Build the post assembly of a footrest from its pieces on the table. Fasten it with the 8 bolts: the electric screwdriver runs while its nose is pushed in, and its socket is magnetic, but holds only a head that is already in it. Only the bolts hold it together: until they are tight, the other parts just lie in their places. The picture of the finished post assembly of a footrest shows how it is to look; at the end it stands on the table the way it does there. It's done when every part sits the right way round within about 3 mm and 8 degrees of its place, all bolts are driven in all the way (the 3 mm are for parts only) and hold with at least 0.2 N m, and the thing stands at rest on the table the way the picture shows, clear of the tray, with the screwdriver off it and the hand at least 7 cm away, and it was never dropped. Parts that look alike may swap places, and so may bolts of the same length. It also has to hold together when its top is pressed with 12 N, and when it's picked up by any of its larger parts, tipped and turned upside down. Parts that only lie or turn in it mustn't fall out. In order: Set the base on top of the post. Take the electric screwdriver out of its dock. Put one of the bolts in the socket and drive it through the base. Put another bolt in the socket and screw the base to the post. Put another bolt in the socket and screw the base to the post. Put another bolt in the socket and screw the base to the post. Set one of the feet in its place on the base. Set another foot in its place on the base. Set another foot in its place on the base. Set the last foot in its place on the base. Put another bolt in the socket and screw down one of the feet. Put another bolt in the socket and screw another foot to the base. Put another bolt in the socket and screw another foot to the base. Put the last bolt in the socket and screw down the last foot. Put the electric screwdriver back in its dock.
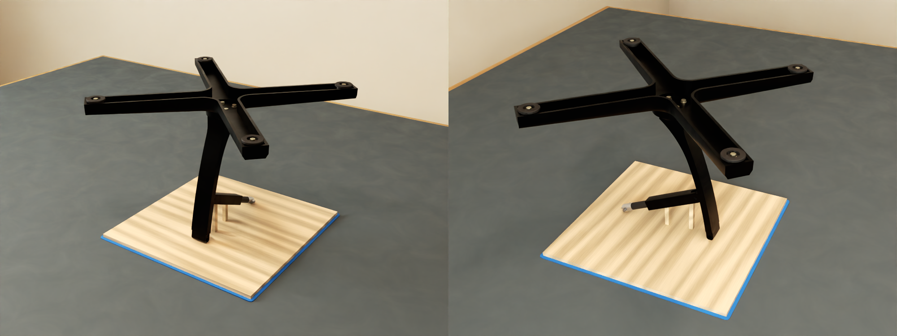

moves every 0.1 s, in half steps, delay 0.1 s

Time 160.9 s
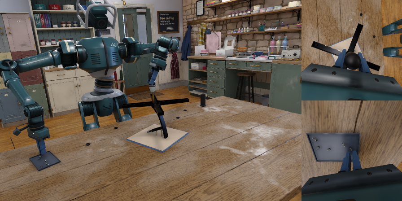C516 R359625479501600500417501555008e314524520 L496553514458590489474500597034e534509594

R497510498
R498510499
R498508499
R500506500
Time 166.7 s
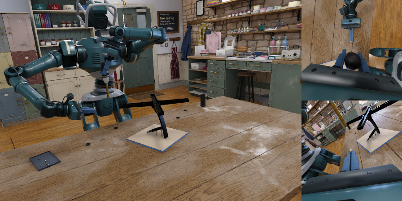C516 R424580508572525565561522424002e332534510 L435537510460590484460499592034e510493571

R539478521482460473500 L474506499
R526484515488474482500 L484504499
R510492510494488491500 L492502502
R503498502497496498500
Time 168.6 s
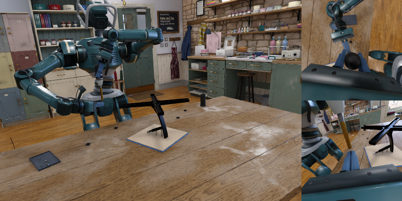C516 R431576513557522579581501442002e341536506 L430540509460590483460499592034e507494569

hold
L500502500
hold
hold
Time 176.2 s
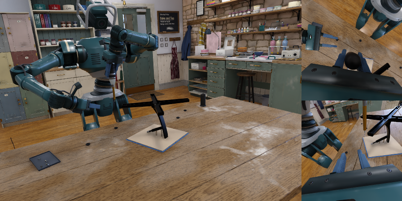C516 R423576504549550571583499443037e336527506 L450539512464590525558501581034e507502567

R469496479453498531500 L597500496500448500500
R469494479453498531500 L599500497500448500500
R469494479454496532500 L598498499500448500500
R467494477454496532500 L599498497500448500500
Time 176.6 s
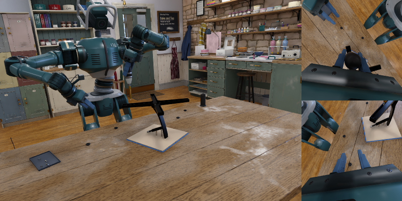C516 R416575500534580549583498445037e332517507 L471539511458590510524500597034e521504578

R468492476451496532500 L599498497500446500500
R467490477453498531500 L595500495500448500500
R470488477455498530500 L584504497500456500500
R471488478459498528500 L567514497500464500500
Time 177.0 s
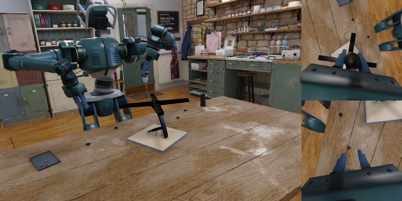C516 R409573495513597519585499447037e332511507 L492539511456590494486500599034e530504589

R478490483469496520500 L542526499501478498500
R485494490481498514500 L519532501501490498500
R492498494491500506500e504488498 L506528499
L501522498
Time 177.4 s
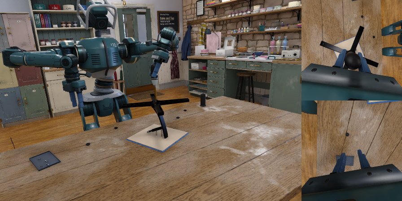C516 R405571492499600500586500448037e333509506 L500545511458590488472499596034e533506592

L500514500
L499512502500500500500
hold
L500502500
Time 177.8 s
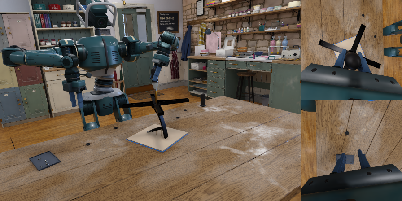C516 R405572492500600499586500448037e333508506 L500548511458590488472500596034e533507592

hold
hold
hold
hold
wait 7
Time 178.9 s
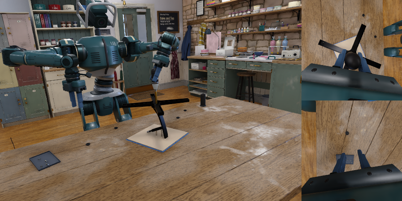C516 R405571492500600499586500448037e333508506 L500548511458590488472500596034e533507592

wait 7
L499500502
L497508501
L497510501
L497506501
hold
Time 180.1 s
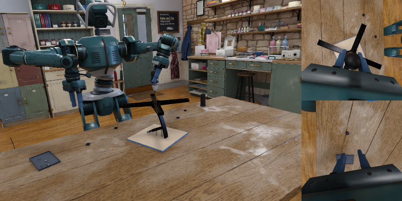C516 R405571492500600499586500448037e333508506 L499550511458590488472500596034e533507592

hold
hold
hold
L500502500
L503506499
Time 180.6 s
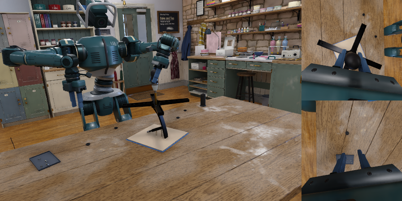C516 R405571492500600499586500448037e333508506 L499550511458590488472500596034e533508592

L503510499
L501510498499500502500
L500514500
L500516500
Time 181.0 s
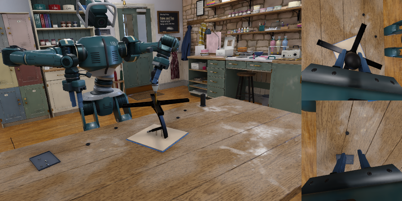C516 R405571492500600499586500448037e333508506 L500551511458590488472499596034e533508592

L500516500
L500516500
hold
hold
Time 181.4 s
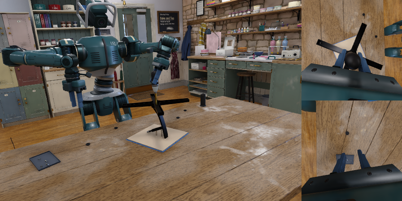C516 R405571492500600499586500448037e333508506 L500552511458590488472500596034e533508593

hold
hold
hold
hold
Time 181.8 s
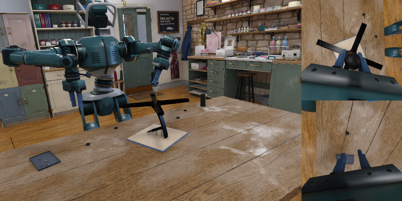C516 R405571492500600499586500448037e333508506 L500552511458590488472500596034e533509593

hold
hold
hold
hold
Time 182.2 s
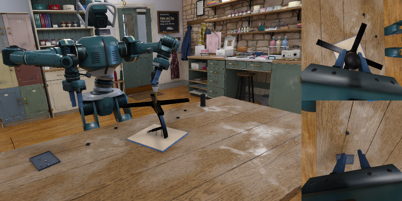C516 R405571492500600499586500448037e333508506 L500552511458590488472500596034e533509593

L501514498
L501516498
hold
L498516499
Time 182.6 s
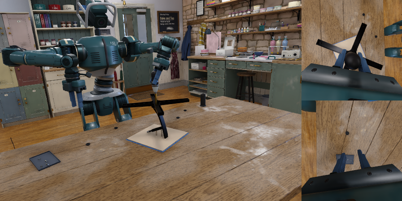C516 R405571492500600499586500448037e333508506 L500552511458590488472500596034e533509593

hold
hold
hold
hold
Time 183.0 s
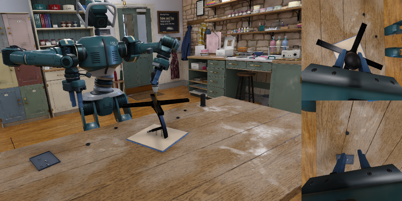C516 R405571492500600499586500448037e333508506 L500552511458590488472500596034e533509593

hold
hold
hold
hold
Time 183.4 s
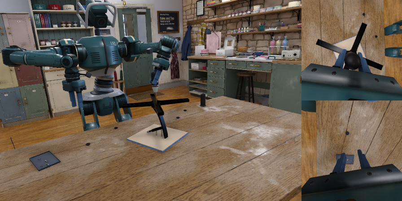C516 R405571492500600499586500448037e333508506 L500552511458590488472500596034e533509593

hold
hold
hold
hold
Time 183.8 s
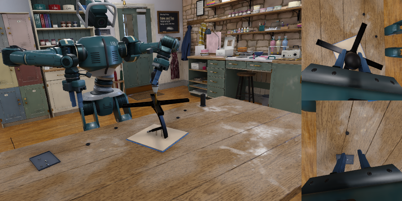C516 R405571492500600499586500448037e333508506 L500553511458590488472500596034e533509593

hold
hold
hold
hold
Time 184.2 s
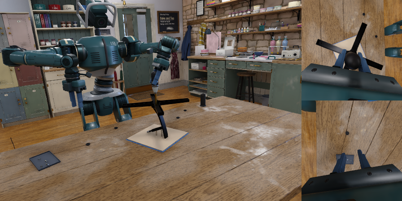C516 R405571492500600499586500448037e333508506 L500553511458590488472500596034e533509593

hold
hold
hold
hold
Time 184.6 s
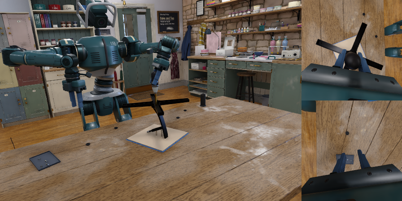C516 R405571492500600499586500448037e333508506 L500553511458590488472500596034e533509593

hold
hold
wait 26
R502500501500500500505
R504492508 L501508498
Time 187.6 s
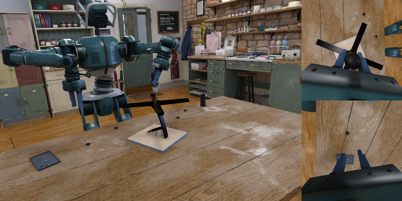C516 R405571492500600499586500448037e333508506 L500553511458590488472500596034e533509593

R507480514 L501504498
R515468527500498500497 L501492498
R522466542 L500480500
R527492552 L502462501500498500500
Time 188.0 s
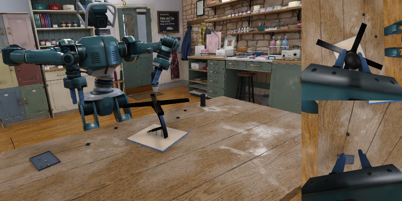C516 R407567496500600499586500449039e334506506 L500552511458590488472499596034e533508592

R528522558 L505442506
R530548562 L517448521500494500500
R532562563 L532462539500490500500
R531566565 L548478554500484500500
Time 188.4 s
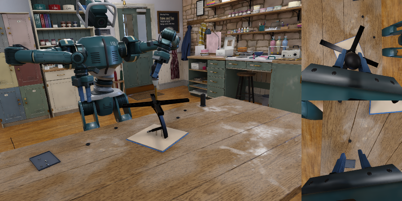C516 R414572508499600499586500449039e341509503 L502542513458590487469499595034e535504597

R531564565e552524484 L553488565500482500500
R530564562 L556494570500480500500
R530564562 L558494571500480500500
R530566562 L559494569500482500500
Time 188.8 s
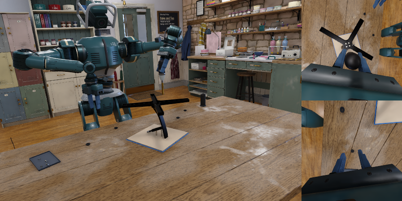C516 R420586522499600499586500449039e352515500 L513540527460590481456500590034e542505614

R530566562 L558496568502482501500e515498581
R530566562 L558498568502480501500
R530566562 L558498568500480500500
R530568562 L556498570500480500500
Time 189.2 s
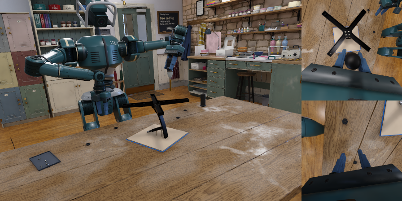C516 R427600535499600499586500449039e366524499 L526539542463590476444499583034e544505632

R532564563 L556492570500480500500
R532564563500500500500 L556492570500482500500
R530564559 L558494571502482501500
R525558549 L556496570502486501500
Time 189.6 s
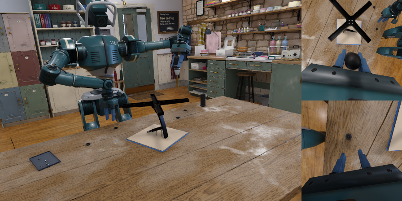C516 R433614548499600499586501449039e380537504 L538538556467590471433500574034e543507647

R517550536 L551496567501488498500
R511536520 L539496553
R503522507 L525496534500496500500
R500512500 L513498516
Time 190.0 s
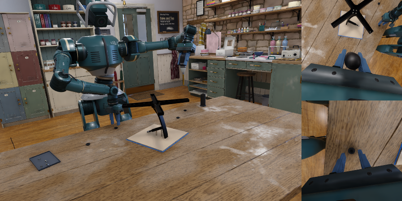C516 R437623554499600499586500449039e384543507 L548538569469590469428500569034e541508656

R501508498
hold
R500502500
hold
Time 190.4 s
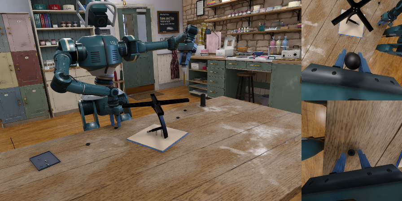C516 R437625554499600499586500449039e384543507 L549538570469590468428499569034e541508657

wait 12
R500502500
R500506500
R497510501
R497512501
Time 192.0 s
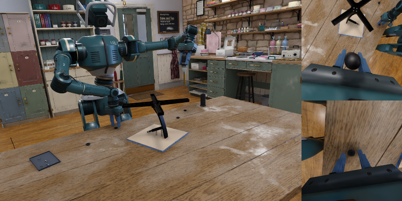C516 R437626554499600499586500449039e384544508 L549538570469590468428499569034e541508657

R497512501
R500508500
R500506500
R500504500
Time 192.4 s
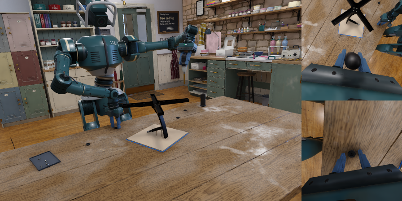C516 R437628554499600499586500449039e384545508 L549538570469590468428499569034e541508657

hold
R500502500500500500472
hold
hold
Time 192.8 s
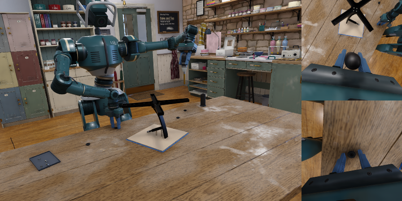C516 R437628554499600500586500449029e384545508 L549538570469590468428499569034e541508657

hold
hold
hold
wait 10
R500492500
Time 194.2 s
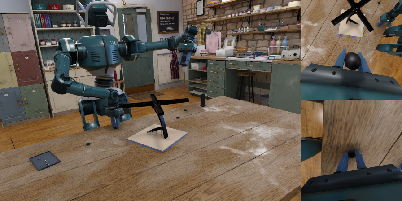C516 R437628554499600499586500449023e384545508 L549538570469590468428499569034e541508657

R500478500
R500456500
R499434502
R500416500
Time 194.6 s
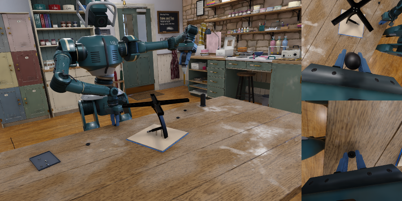C516 R437620554500600499586500449023e384541506 L549538570469590468428499569034e541508657

R500406500
R500404500
R500402500
R500402500
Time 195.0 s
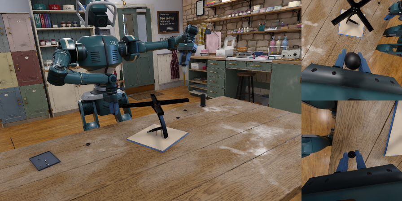C516 R437599554500600500586500449023e383531503 L549538570469590468428499569034e541508657

R498404499
R498406499
R500410500
R500426500
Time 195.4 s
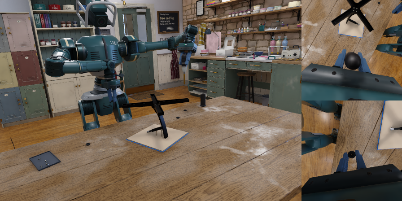C516 R436579554500600499586500449023e384520501 L549538570469590468428499569034e541508657

R500446500e502462497
R500470500
R500488500
hold
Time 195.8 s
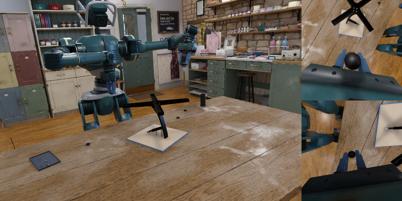C516 R436572554499600499586500449023e384515500 L549538570469590468428499569034e541508657

hold
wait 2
B500502500
B500505500
B500510500
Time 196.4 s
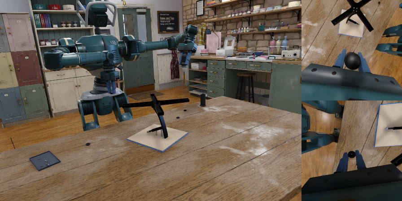C516 R437572554499600500586500449023e385515501 L549538570469590468428499569034e541508657

B500513500
B500517500
B500520500
B500524500
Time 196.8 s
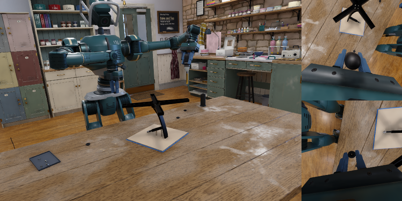C516 R443572557499600500586500449023e390515504 L555538574469590468428499569034e547508661

B500526500
B500529500
B500532500
B500534500
